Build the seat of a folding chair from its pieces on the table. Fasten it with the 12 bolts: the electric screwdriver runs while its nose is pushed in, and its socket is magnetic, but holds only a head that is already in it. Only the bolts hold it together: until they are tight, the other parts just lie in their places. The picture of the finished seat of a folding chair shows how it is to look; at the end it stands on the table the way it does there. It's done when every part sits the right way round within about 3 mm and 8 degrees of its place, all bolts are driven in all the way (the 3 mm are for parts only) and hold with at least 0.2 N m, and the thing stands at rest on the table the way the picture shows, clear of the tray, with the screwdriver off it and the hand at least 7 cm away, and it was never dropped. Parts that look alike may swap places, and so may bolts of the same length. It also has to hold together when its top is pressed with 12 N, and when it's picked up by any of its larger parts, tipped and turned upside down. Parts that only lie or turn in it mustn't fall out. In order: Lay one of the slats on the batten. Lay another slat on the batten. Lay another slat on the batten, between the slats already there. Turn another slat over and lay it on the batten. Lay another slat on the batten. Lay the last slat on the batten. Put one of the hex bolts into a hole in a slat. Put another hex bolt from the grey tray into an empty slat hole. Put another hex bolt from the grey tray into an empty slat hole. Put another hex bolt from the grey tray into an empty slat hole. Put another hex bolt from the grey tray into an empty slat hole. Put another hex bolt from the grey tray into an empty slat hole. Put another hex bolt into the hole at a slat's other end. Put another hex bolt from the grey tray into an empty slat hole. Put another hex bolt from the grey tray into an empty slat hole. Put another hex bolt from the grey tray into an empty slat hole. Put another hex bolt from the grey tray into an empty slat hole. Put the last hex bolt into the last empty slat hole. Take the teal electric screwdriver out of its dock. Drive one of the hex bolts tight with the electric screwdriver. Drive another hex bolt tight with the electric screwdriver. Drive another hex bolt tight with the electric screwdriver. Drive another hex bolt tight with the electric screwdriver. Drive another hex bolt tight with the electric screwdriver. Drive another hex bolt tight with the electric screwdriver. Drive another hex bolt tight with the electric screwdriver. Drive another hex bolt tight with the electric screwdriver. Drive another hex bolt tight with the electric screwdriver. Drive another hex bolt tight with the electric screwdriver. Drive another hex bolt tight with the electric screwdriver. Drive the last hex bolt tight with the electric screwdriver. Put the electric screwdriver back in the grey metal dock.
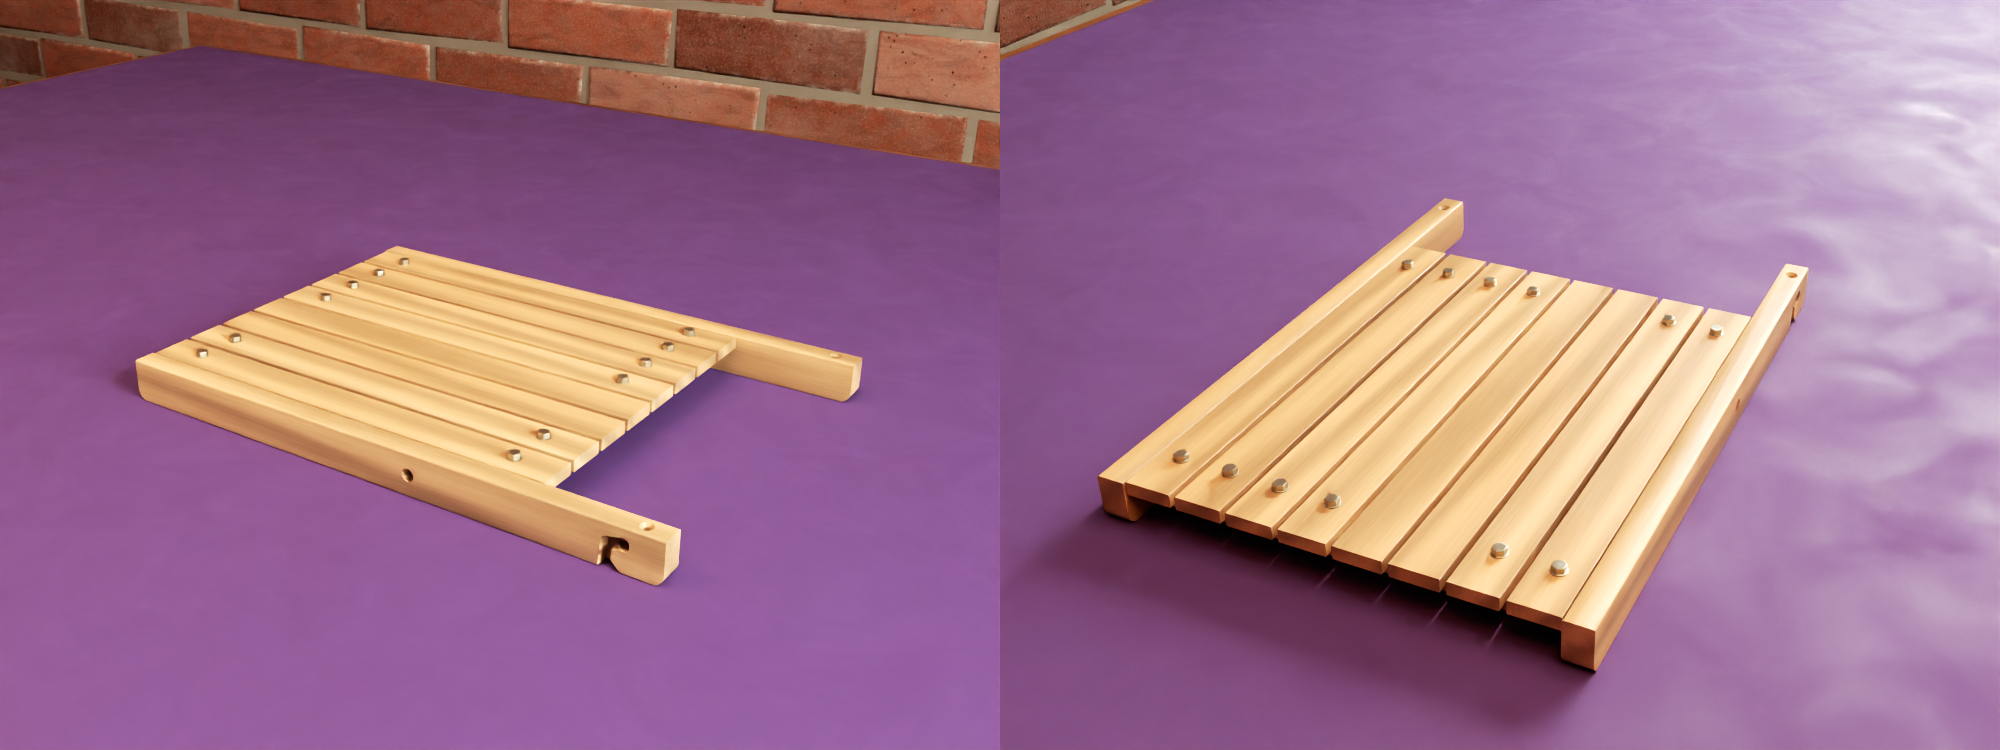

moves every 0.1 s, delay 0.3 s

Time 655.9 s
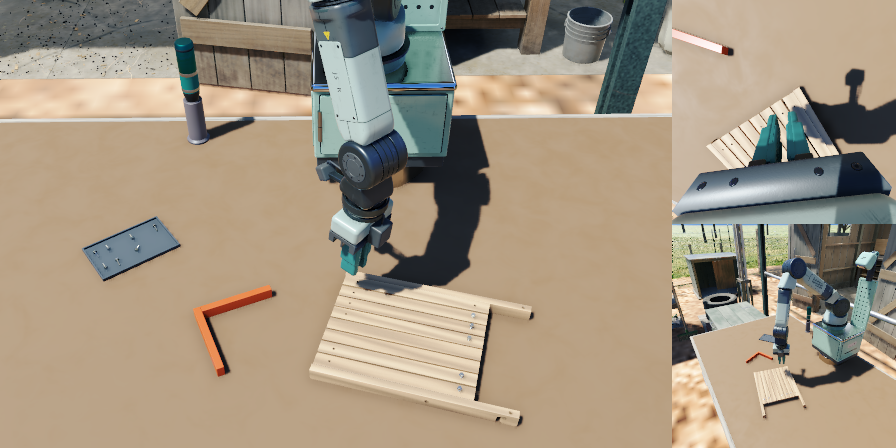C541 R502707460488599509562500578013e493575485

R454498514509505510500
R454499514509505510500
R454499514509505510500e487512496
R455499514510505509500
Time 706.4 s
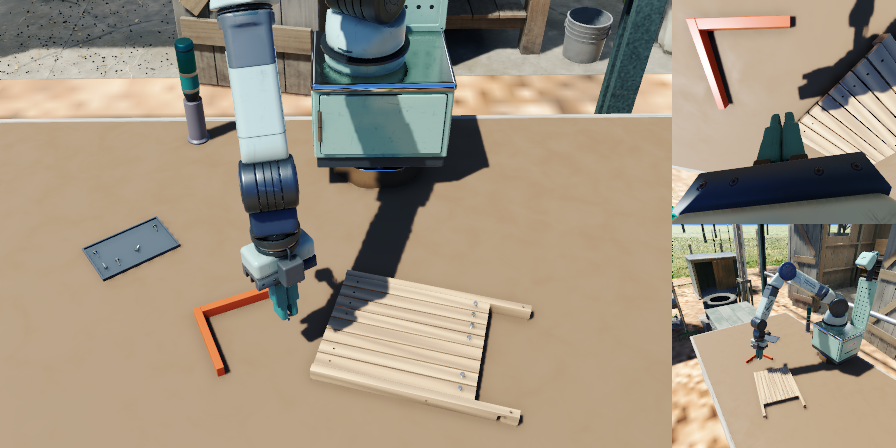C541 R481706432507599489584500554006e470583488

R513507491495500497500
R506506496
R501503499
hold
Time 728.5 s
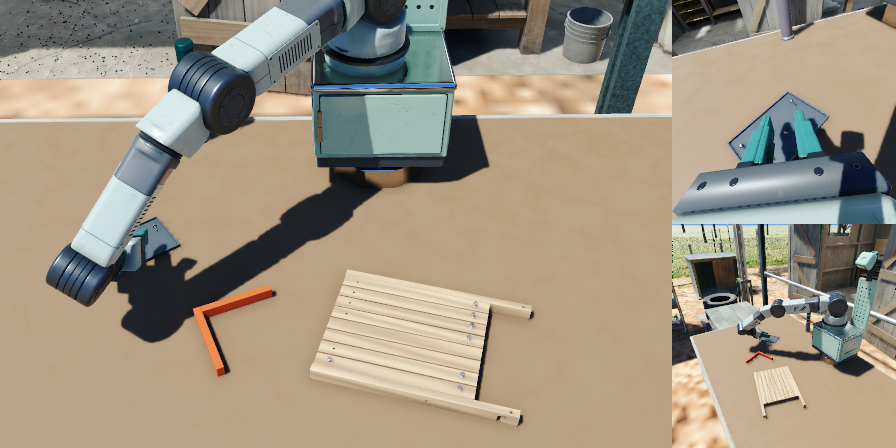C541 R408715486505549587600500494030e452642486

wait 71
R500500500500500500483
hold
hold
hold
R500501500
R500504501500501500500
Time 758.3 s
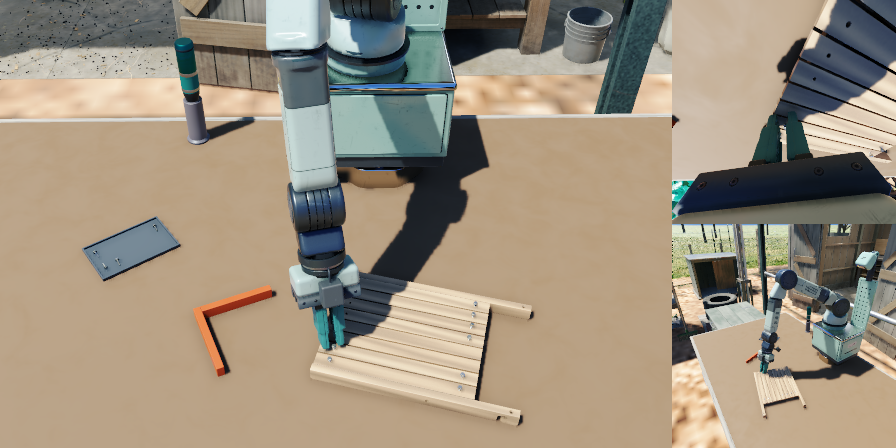C541 R496719430509595472595500530013e486588478

R496488503502504500500
R491487507504508500500
R485488512506514501500
R478489516509520501500
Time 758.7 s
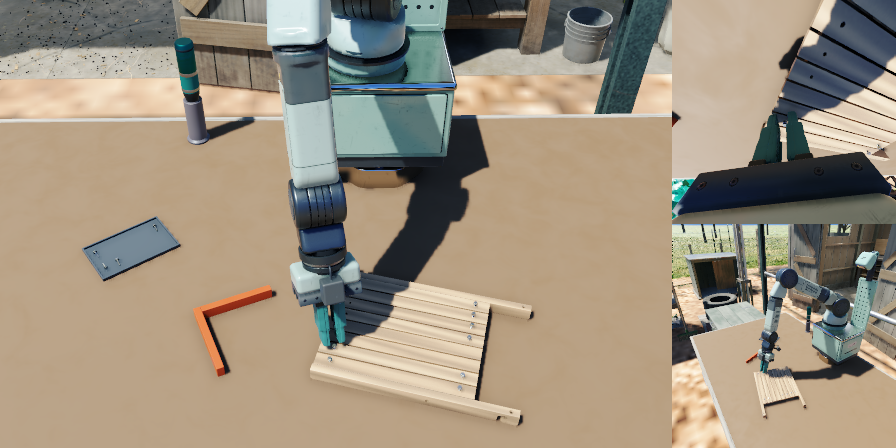C541 R496717431509596472596500530013e486586479

R474490519511524500500
R470491521513526500500
R469492521513527499500e487496507
R468492520513528497500
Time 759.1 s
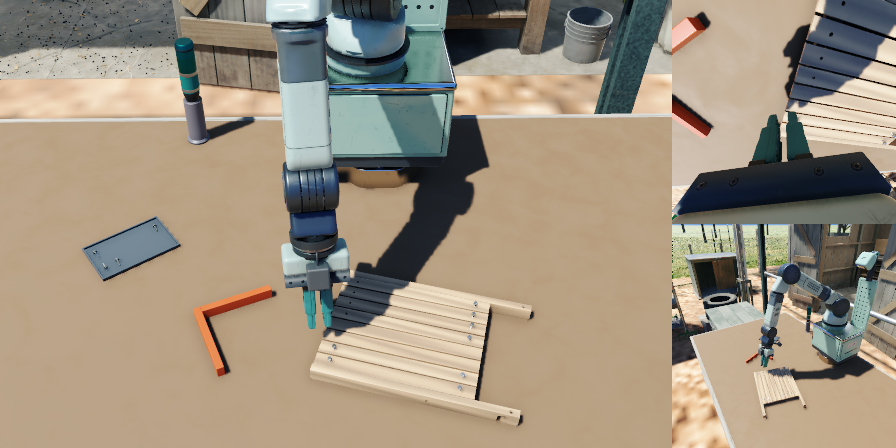C541 R490712435503598480600499510013e487580482

R468493520513527496500
R469495520512527494500
R470496520511526493500
R469497519510526493500
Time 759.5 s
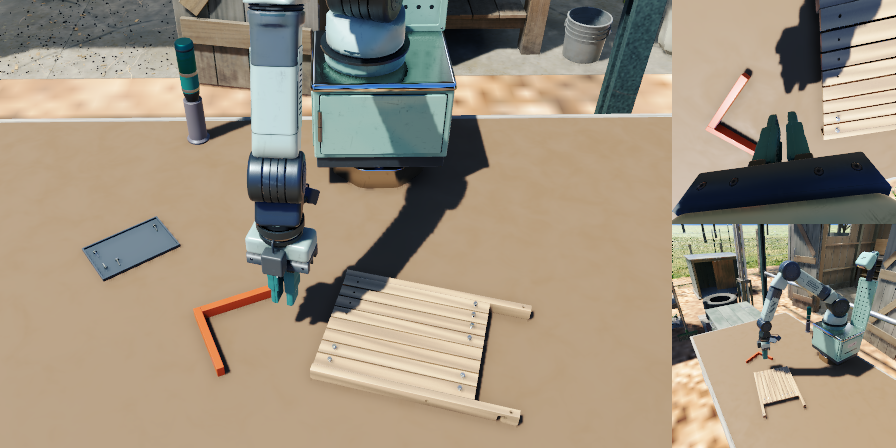C541 R476708445500600498595499469013e482578486

R468498518509527492500
R467499518509528490500
R468499517508527489500
R467500518506527488500
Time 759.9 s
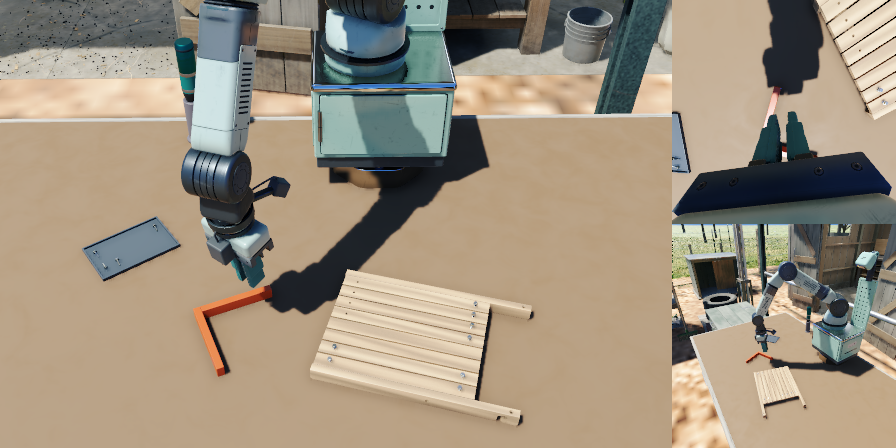C541 R462706453513598513575499434013e471581489

R467500518504527488500
R466500519504527488500
R468500517503527488500
R467499517501527487500
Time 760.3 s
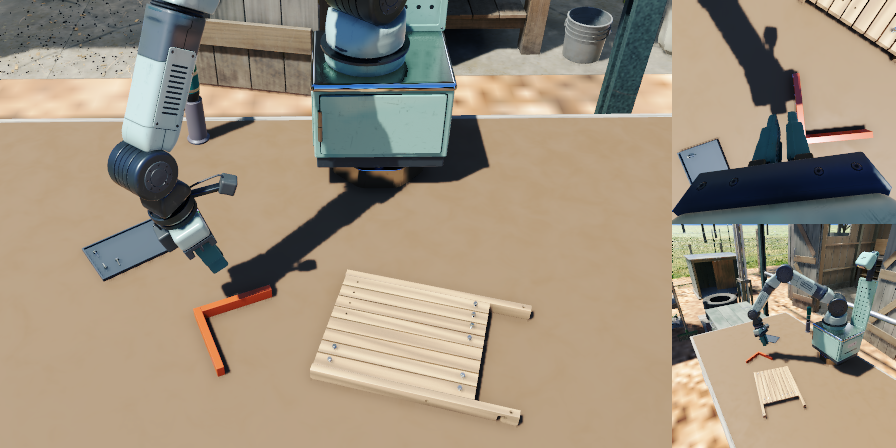C541 R448706461534593514541499409013e456588495

R466499518499527487500
R465500519498527487500
R466502518497526488500
R464504519496527488500
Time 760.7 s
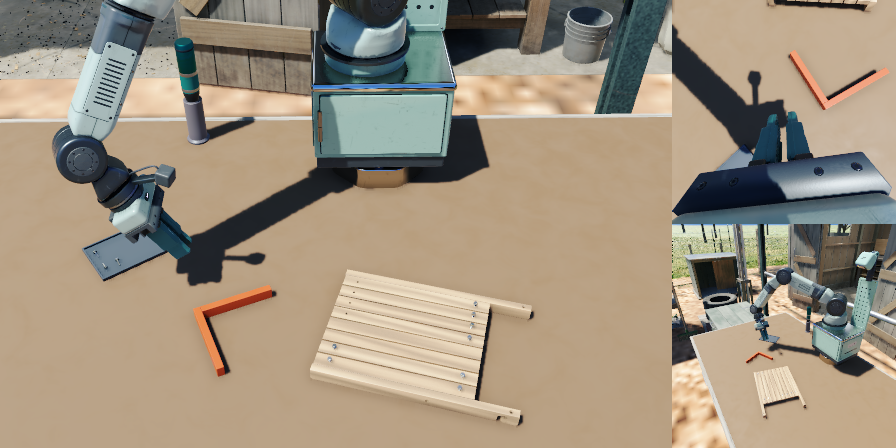C541 R433705469555584499500499400013e442596506

R463507520495528488500
R465509519493527489500
R465510519492526491500
R465510519492526491500
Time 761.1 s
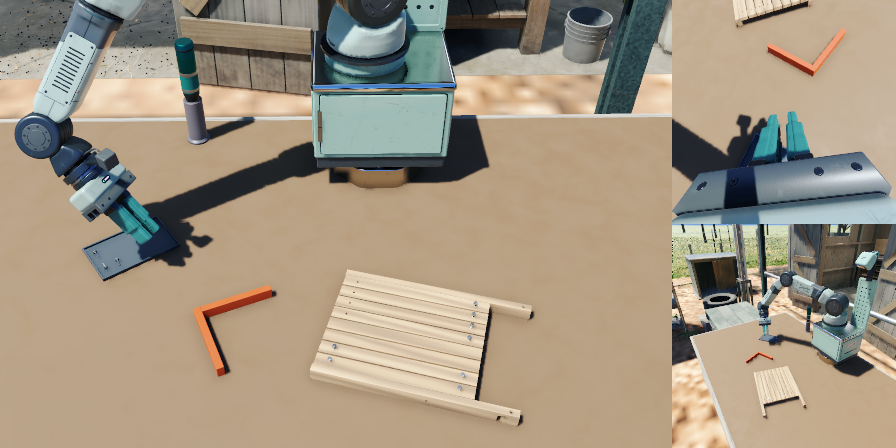C541 R418706477564571471460499409013e429605522

R468511517492524492500
R476511513493518495500
R484511510496513497500
R492509505498507498500
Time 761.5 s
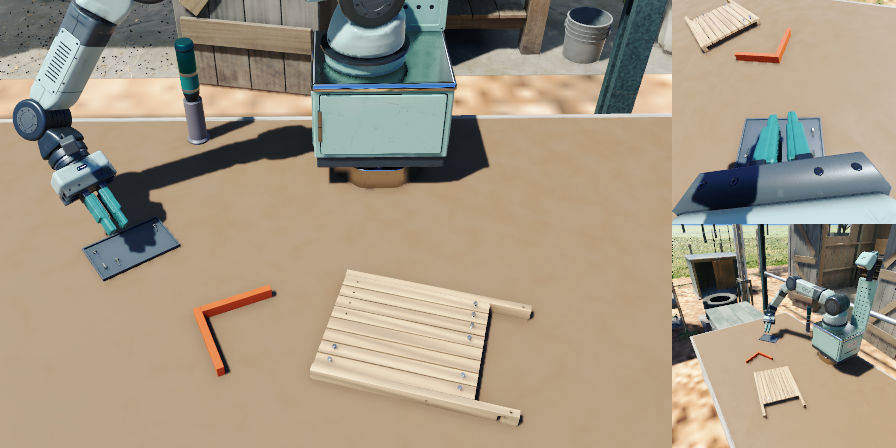C541 R402710485556557440427500432013e421617539

R497506502
R500503500
hold
hold
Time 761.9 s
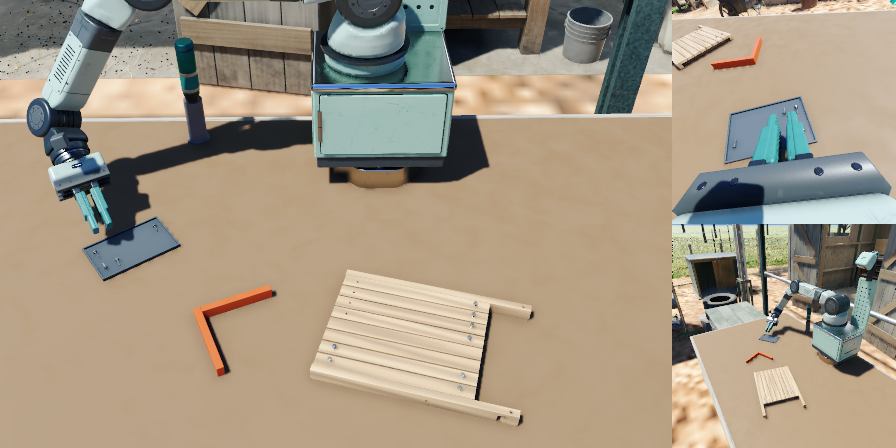C541 R394714490545549425414500448013e419624548

hold
hold
hold
hold
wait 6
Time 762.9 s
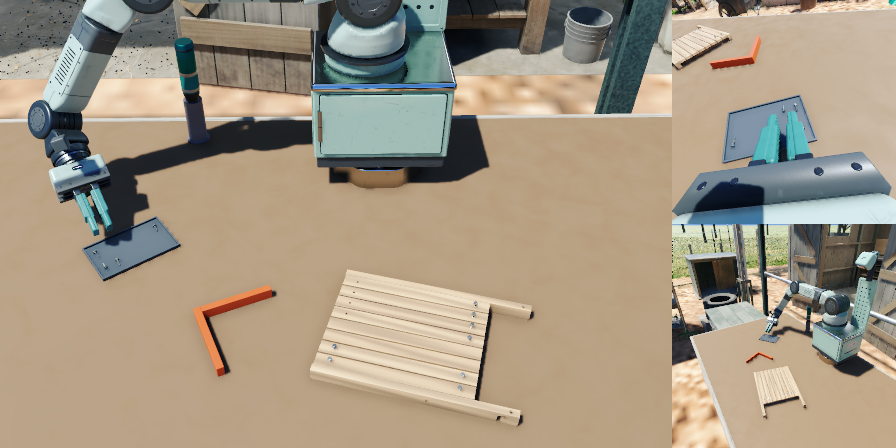C541 R394715490545549425414500448013e419625548

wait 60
R501501498
R503502495
R506505490499499500500
R509507486500498500500
R511508484500498500500
R511508484500498500500
R510509486500498500500
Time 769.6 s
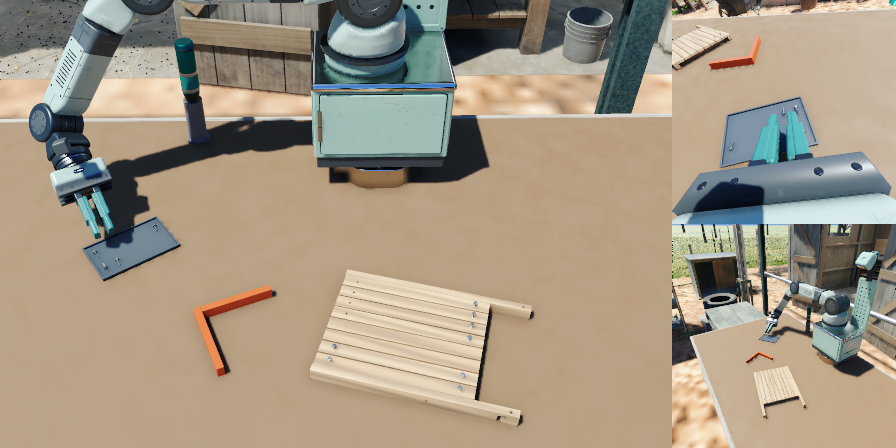C541 R396716488546548425415500448013e419626547

R507508490500498500500
R504506494
R502505497
R500504499
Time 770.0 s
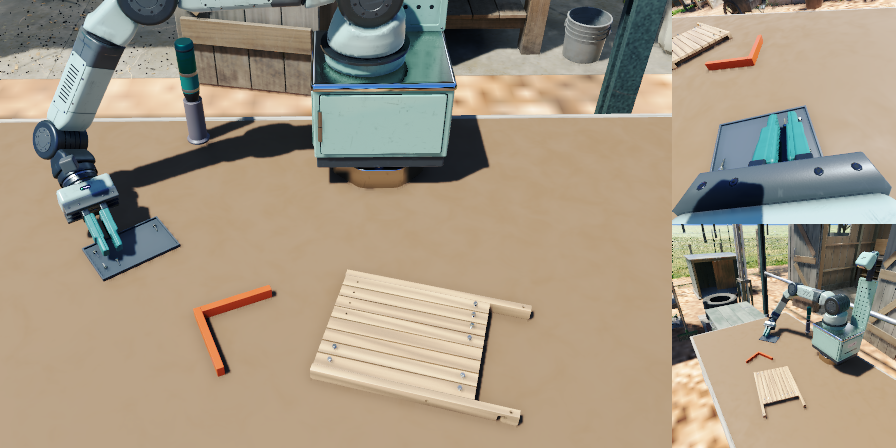C541 R400720481548549427416500445013e420628542

R500503500
hold
hold
hold
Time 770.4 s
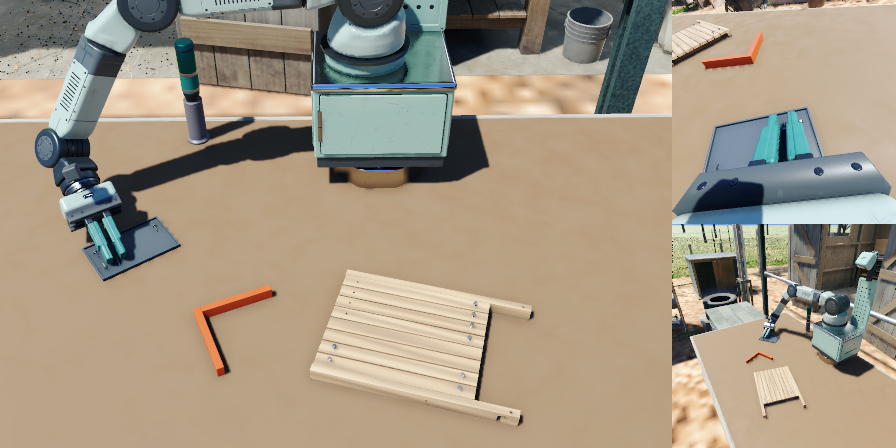C541 R401722479549548427417500444013e420630541

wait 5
R501502501501500500487
hold
hold
hold
hold
